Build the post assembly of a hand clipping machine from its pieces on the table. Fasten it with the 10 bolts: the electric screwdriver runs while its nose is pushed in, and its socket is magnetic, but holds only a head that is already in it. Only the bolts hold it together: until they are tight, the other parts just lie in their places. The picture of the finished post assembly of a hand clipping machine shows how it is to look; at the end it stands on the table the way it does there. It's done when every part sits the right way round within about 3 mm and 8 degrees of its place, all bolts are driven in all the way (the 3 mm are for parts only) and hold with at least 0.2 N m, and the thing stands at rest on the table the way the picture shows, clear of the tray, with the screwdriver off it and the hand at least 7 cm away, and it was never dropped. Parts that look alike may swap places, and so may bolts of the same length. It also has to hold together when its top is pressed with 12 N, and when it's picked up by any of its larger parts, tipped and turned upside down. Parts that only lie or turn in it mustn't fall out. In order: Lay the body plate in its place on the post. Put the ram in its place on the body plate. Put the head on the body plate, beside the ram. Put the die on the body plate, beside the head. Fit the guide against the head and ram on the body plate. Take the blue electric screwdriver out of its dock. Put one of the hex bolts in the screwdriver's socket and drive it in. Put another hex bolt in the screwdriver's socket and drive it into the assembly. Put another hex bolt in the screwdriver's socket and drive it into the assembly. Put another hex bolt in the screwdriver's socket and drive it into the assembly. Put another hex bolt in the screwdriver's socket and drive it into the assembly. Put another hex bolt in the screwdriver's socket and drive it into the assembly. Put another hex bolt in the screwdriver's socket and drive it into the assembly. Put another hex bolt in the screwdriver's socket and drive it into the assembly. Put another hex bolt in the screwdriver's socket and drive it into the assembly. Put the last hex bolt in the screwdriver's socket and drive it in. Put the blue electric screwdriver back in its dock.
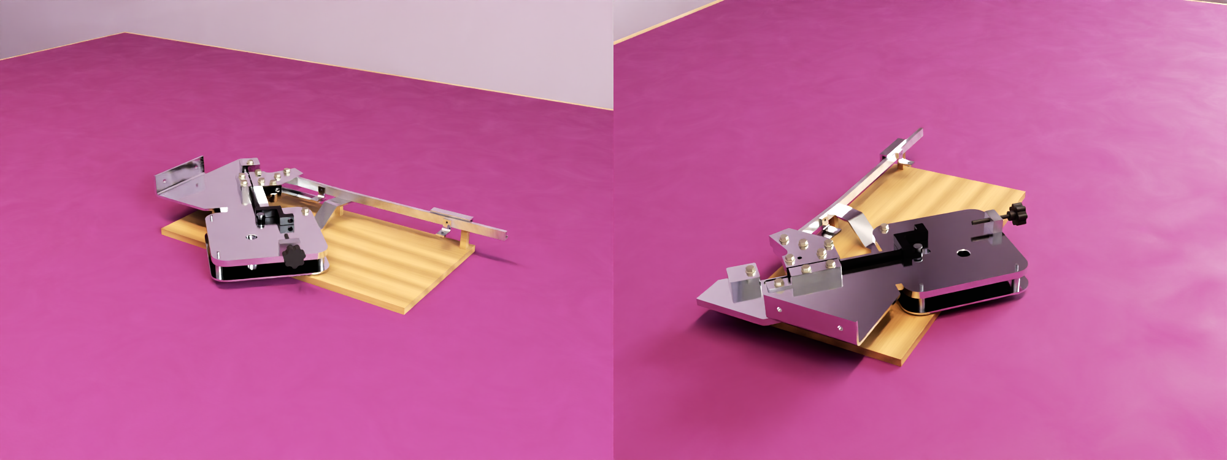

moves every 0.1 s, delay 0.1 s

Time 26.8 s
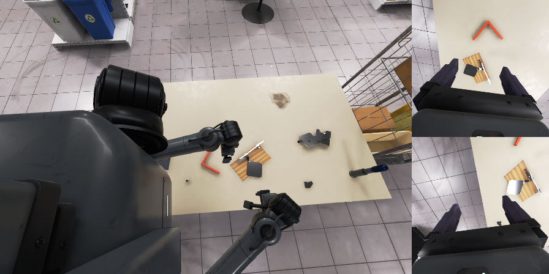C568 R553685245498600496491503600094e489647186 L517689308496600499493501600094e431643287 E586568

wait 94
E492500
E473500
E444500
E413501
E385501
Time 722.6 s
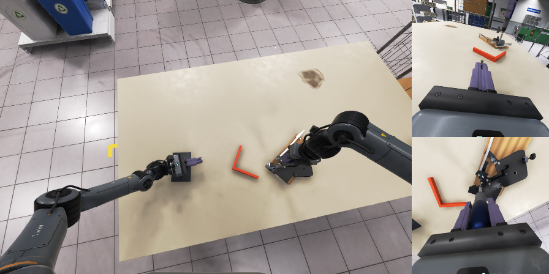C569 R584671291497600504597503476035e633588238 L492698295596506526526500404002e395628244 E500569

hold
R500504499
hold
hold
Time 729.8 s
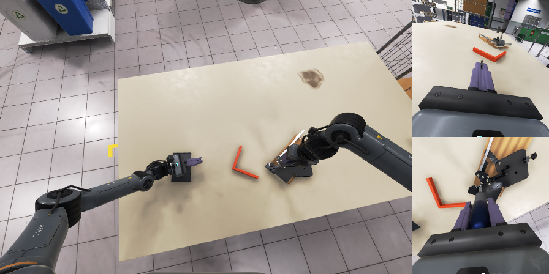C569 R584672291498600503597503476035e633589239 L492699295596506526527500404002e395628244 E500569

R500497499
R500491499e503491500
R501484499e504485501
R497475500e503482505
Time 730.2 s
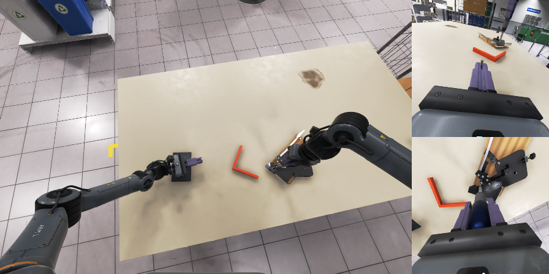C569 R584669291498600504597503476035e634587239 L492698295596506526527500404002e395628244 E500569

R485472502500498500500e498480515
R471475503500495500500e491479525
R460483505500493500500e483482534
R455492507500492500500e477484540
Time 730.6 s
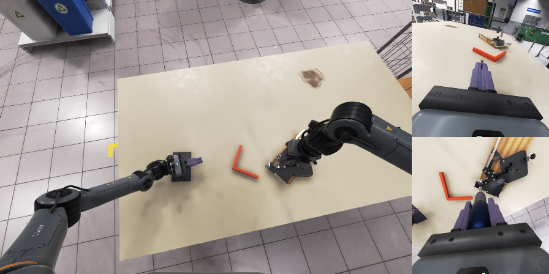C569 R575659292497600504598503481035e633579244 L492699295596506526527500404002e395628244 E500569

R453495506500492500500e472484542
R451494504500492500500e468480542
R449493502500492501500e463476541
R449492501500492501500e458473539
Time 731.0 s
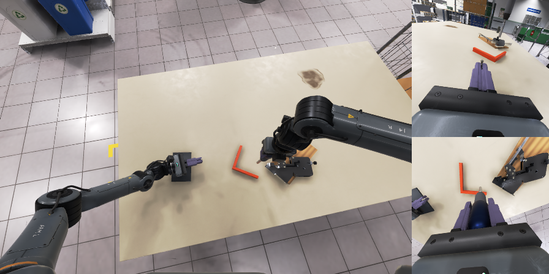C569 R554657293497600504600503493035e621571263 L492698295596506527527500404002e395628244 E500569

R450493502500492500500e454471536 Le501499501
R451494503500492500500e452478531
R450494501499492500500e452481526
R450492501500492501500e451482521
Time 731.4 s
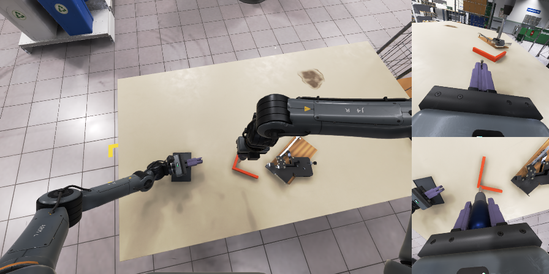C569 R531654294497600503600503505035e601561278 L492699295596506526527500404002e396628244 E500569

R453494503500492500500
R454493504500492500500
R453493504501492501500
R452495503501492501500
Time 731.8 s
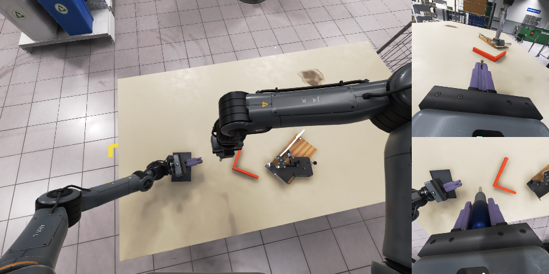C569 R510652295496600502598503517035e581555286 L492699295596506527527500404002e395628244 E500569

R454496503500492500500e455498506
R461499503500494500500
R479507503
R495512501500499500500
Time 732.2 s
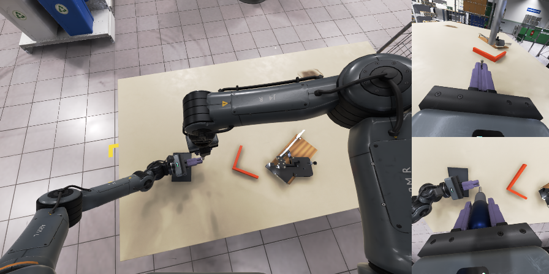C569 R491652296496600502596503527035e562556289 L492699295596506526527500404002e396628244 E500569

R501508500
hold
hold
hold
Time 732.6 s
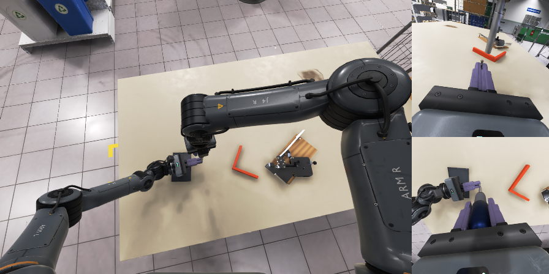C569 R491655296496600502596503528035e560558289 L492699295596506526527500404002e396628244 E500569

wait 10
R500501502
R499503505
R498505505
R498506503
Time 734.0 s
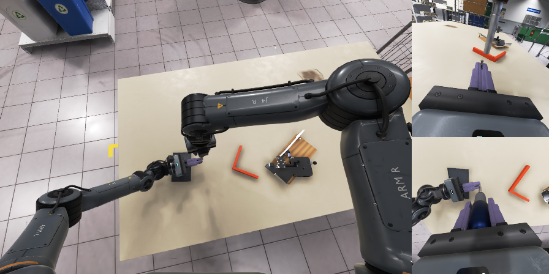C569 R491656297496600502596503527035e560559289 L492699295596506526527500404002e396628244 E500569

R499506501
R500504500
R500503500
R500502500
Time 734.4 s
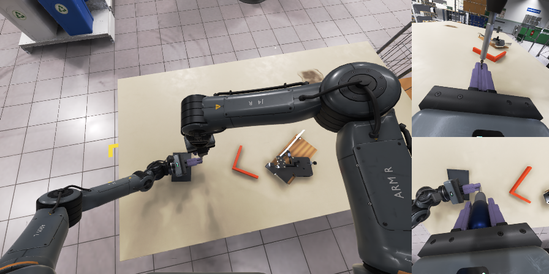C569 R491658298496600502596503527035e559560289 L492699295596506526527500404002e396628244 E500569

R500502500
R499501500
R499500500
R500500499
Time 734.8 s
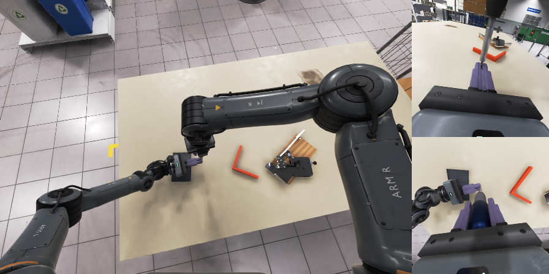C569 R491660298496600502596503527035e558561289 L492699295596506527527500404002e396628244 E500569

R501500499
R502500500
R501500502500505500500
R500500503500515500500
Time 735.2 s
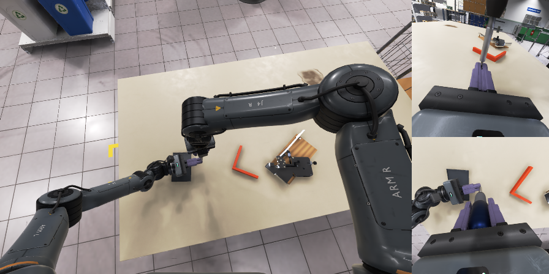C569 R491660298496600502596503527035e559561289 L492699295596506526527500404002e396628244 E500569

R498500503500524500500
R497500502501529500500
R497499500501531500500e498506500
R497499498501532500500e498499500 Le498501500
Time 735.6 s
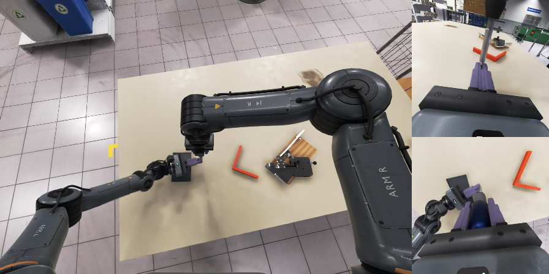C569 R491660299497600503600503495035e558564289 L492699296596506527527500404002e395628244 E500569

R500500498501532501500e499494500
R501500497500532501500 Le495503502
R502499500500530501500e505503500
R502501501500527501500e503498500
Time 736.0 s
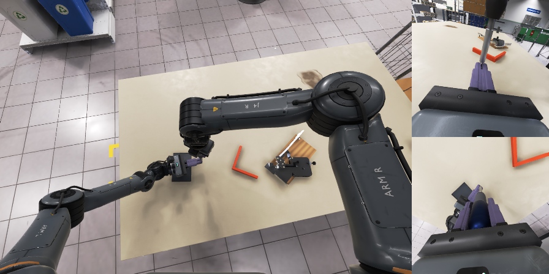C569 R492661298499600505586503449035e558565289 L492700295596506526527500404001e396628244 E500569

R502499502500523500500e499492500
R500502503500519500500 Le498501500
R499502502500513500500e497502500
R497501500 Le498501500
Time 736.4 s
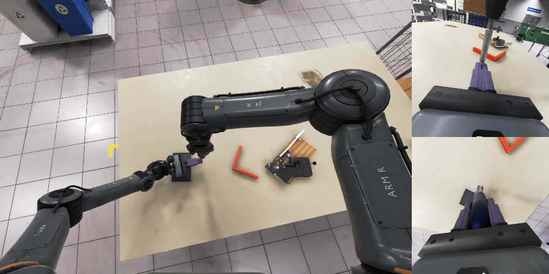C569 R493660299500600504562503422035e559564289 L492699295596506527527500404001e396628244 E500569

R498501500501493500500e496498500
R499503498500479500500 Le496502501
R500501499500469501500e498490500
R501503498500463501500 Le496503501
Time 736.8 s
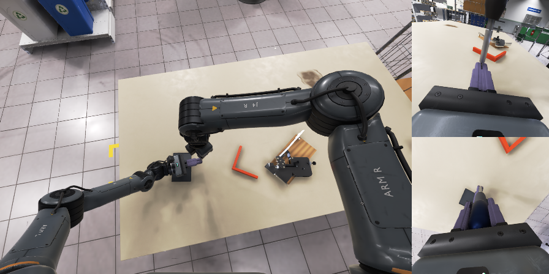C569 R492661299501600505570503428035e557564289 L492700295596506527527500404001e396628244 E500569

R502501500500460501500e499487499
R502504500500460500500
R501501501500462500500e499494500
R500502502500465500500
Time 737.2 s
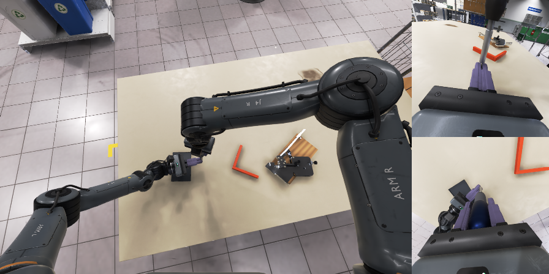C569 R492659298497600504598504478035e557557289 L492698295596506527527500404002e394627244 E500569

R500503502500471500500
R499503500501478500500
R499502499501486500500
R500502499
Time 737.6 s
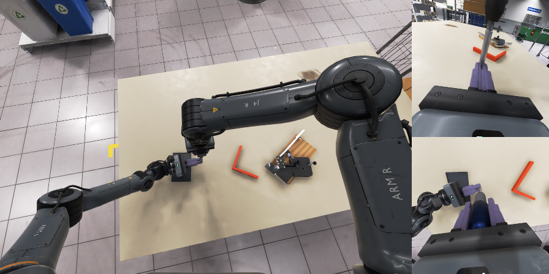C569 R491661298496600502597503522035e556557289 L492700295596506527527500404002e396628244 E500569

R501501499
R501500500
R500500500500500500500
hold
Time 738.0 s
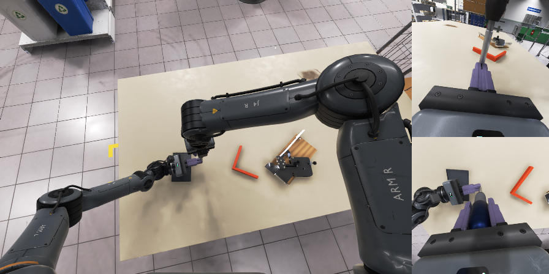C569 R491661298496600502596503527035e555556289 L492699295596506526527500404001e396628244 E500569

hold
hold
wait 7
R500497500
R500492500
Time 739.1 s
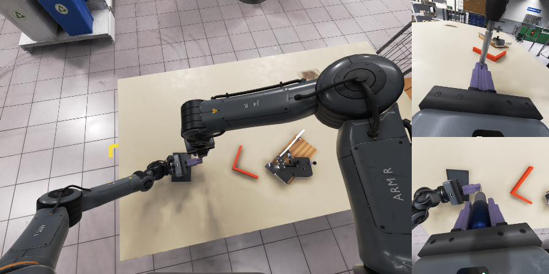C569 R491661298496600502596503527035e556556289 L492699295596506526526500404001e396628244 E500569

R500486499
R501481497
R501485497
R501493497
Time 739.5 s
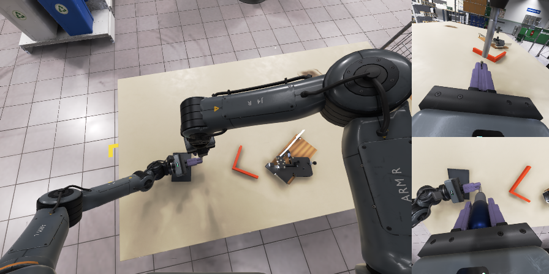C569 R491656297496600502596503527035e557553289 L492699295596505526527500404001e396628244 E500569

hold
hold
hold
hold
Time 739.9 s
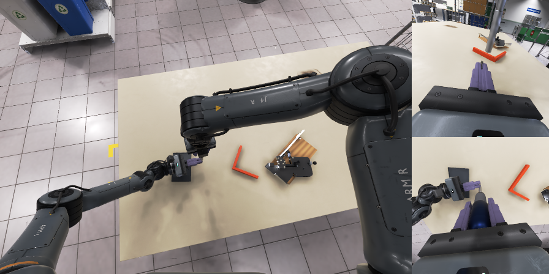C569 R491654296496600502596503527035e557552289 L492699295596506526527500404001e396628244 E500569

hold
hold
hold
hold
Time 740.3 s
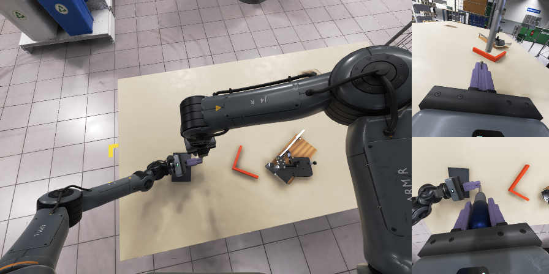C569 R491654296496600502596503527035e557552288 L492699295596506526527500404001e396628244 E500569

hold
hold
hold
hold
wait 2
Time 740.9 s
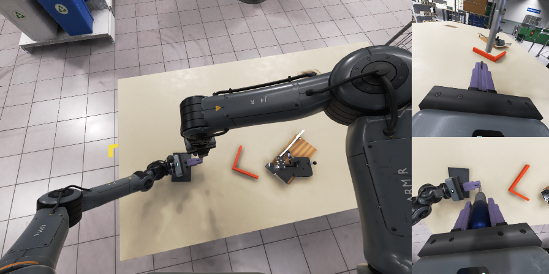C569 R491654296496600502596503527035e557552288 L492699295596506526527500404002e396628244 E500569

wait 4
R500502502
R499506504
R499508504
R499509503
R500507501
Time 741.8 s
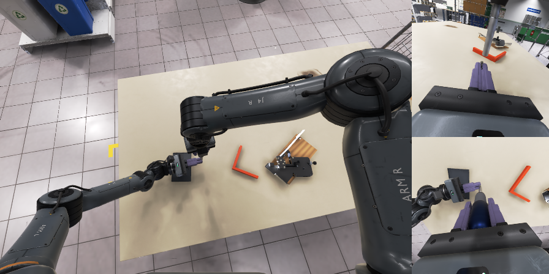C569 R491657297496600502596503527035e557554289 L492699295596506526527500404002e396628244 E500569

R500504500
R500503501
R500503501
hold
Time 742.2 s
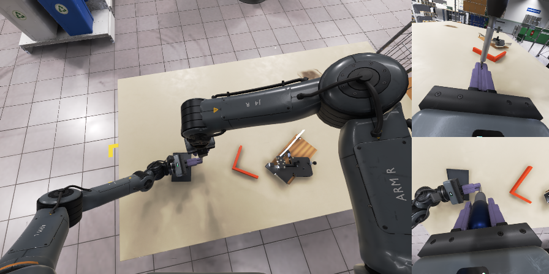C569 R491660297496600502596503527035e556556289 L492699295596506526527500404002e396628244 E500569

R499500500
R499500499
R500500499
R501499499
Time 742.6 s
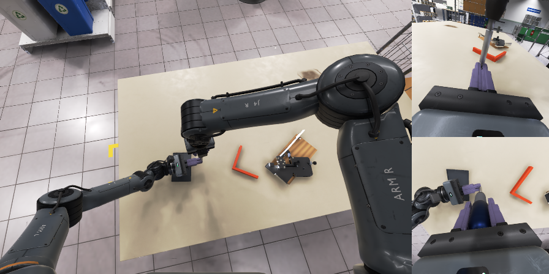C569 R490660297496600503596503527035e556556289 L492699295596506526527500404002e396628244 E500569

R502499501500501500500
R501500502500509500500
R500501503500519500500
R498500502500526500500
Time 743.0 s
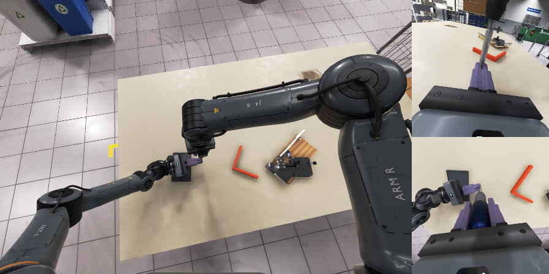C569 R491661298496600503598503522035e556557289 L492699295596506526527500404002e396628244 E500569

R497499501500530500500e498506500
R496499500501532500500
R497500499501532500500
R499500498500532501500
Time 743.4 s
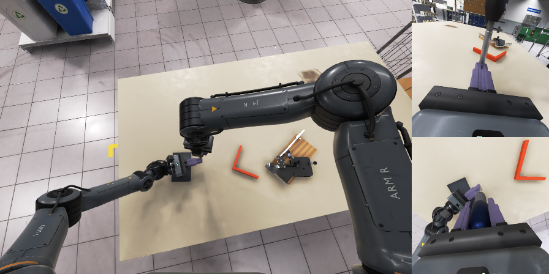C569 R491660298499600504596502472035e556561289 L492699295596506527527500404002e395628244 E500569

R502500499500531502500
R503500500500528501500
R502500502500525500500
R500500503500522500500e501503500
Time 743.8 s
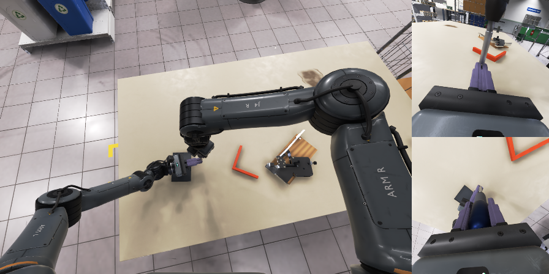C569 R492660298500600505578503437035e558564289 L492699295596506526526500404002e395628244 E500569

R499500503500517500500e498497500 Le499500500
R498500501500510500500e494493500
R497500500501502500500 Le502499499
R498502498501488500500e495493500
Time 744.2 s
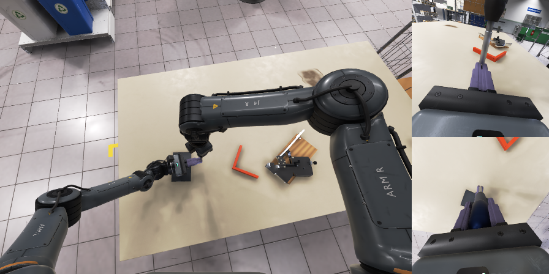C569 R493661299501600504559502419035e557565289 L492700295596506527527500404001e396628244 E500569

R498501496501474501500 Le495502501
R500500499501466501500e499487499
R502503500499462501500 Le498501501
R503500501499460501500e503494500
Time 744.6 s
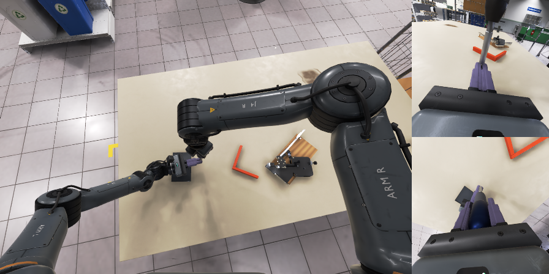C569 R492660298500600505582503442035e555559289 L492698295596506527527500404002e394627244 E500569

R502501501500460501500
R501503501500463500500
R499502501500467500500
R498502500500474500500
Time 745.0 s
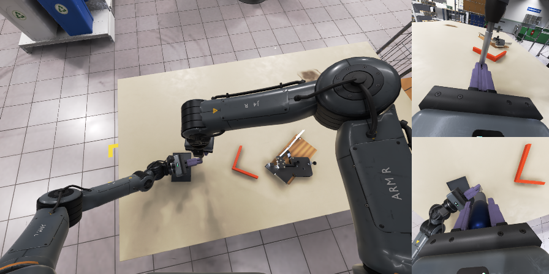C569 R491661298497600503600503498035e555557289 L492699295596506527527500404002e396628244 E500569

R499501499501481500500
R500501499501490500500
R501502499500497501500
R501501500
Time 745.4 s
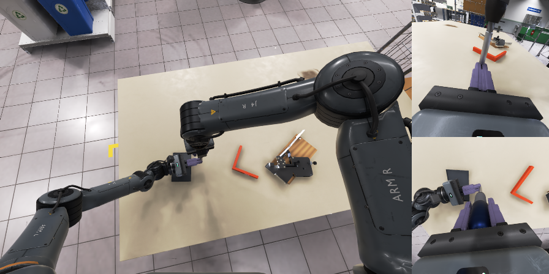C569 R490661297497600503596503527035e554555289 L492699295596506527527500404001e396628244 E500569

R501499500
hold
hold
hold
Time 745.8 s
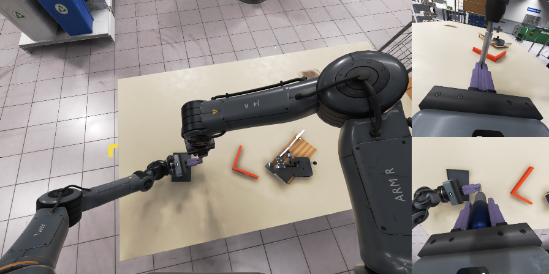C569 R490661297496600503596503528035e555554289 L492699295596506526526500404001e396628244 E500569

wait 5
L500500500500500500515
hold
hold
hold
hold
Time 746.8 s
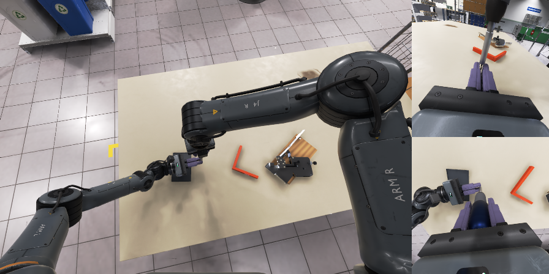C569 R491661297496600502596503527035e555555289 L492699295596506526526500404014e396628244 E500569

L500500500
hold
hold
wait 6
R500497500
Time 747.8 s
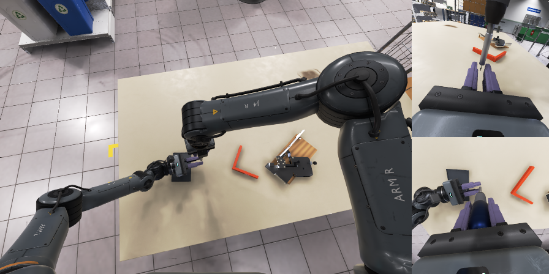C569 R491661297496600502596504527035e555555289 L492699295596506526526500404016e396628244 E500569

R500494501
R500490501
R500485500
R501484498e502487498
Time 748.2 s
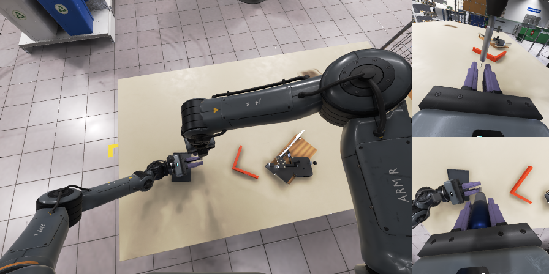C569 R491658298496600502596503527035e556554289 L492699295596506526526500404016e396628244 E500569

R501488497
R501493497
hold
hold
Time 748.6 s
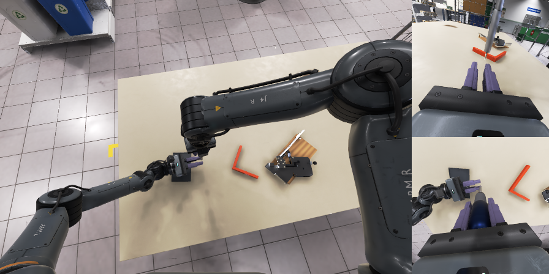C569 R491654296496600502596504527035e557550288 L492699295596506526526500404016e396628244 E500569

hold
hold
hold
hold
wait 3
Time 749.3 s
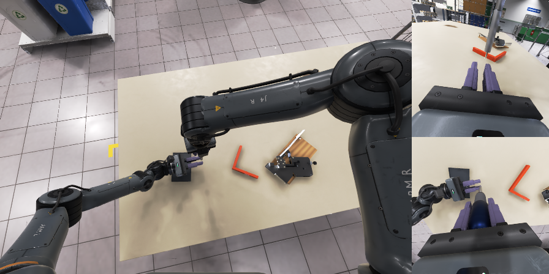C569 R491654296496600502596504527035e557550288 L492699295596506526526500404016e396628244 E500569

hold
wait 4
R505499500 L498498499
R512499500500502500500 L494494498
R523499499500504500500 L488489496496500501500
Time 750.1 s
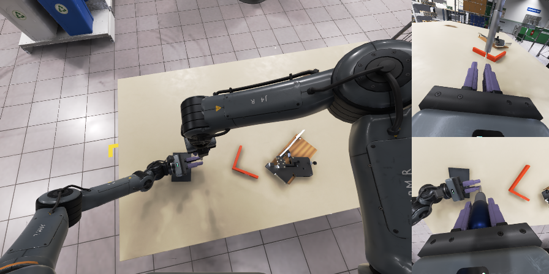C569 R492654296496600502596504527035e557549288 L492699295596506526526500404016e395628244 E500569

R534499498500505500500 L482485493489500503503
R541500498500506500500 L484489494479500506500
R546502497500507500500e541497493 L490499496470499509500
R550502497499508499500 L496506497465497511500
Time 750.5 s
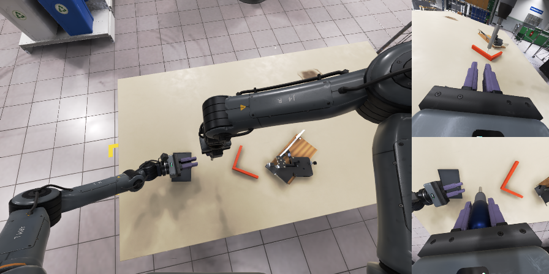C569 R505654296496600503598504520035e571549287 L486694293596515525527485405016e385619244 E500569

R551501497499508499500 L498508496464495513497
R550501497500508500500 L496507496464493514500
R548502497500507500500e543498482 L495506496465491515493
R548503497500507500500 L495506496467489516500
